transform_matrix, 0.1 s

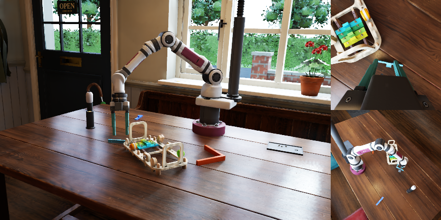R 394 -269 52, 20 19 -96, 48 -87 -7, 46. Camera 1375 488 471, -85 -46 -24, -49 87 3
matrix: 0.854 0.480 0.202 0.394 0.447 -0.875 0.187 -0.269 0.267 -0.069 -0.961 0.052; gripper: 0.046

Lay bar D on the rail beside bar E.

matrix: 0.853 0.429 0.297 0.392 0.400 -0.903 0.156 -0.281 0.335 -0.014 -0.942 0.052
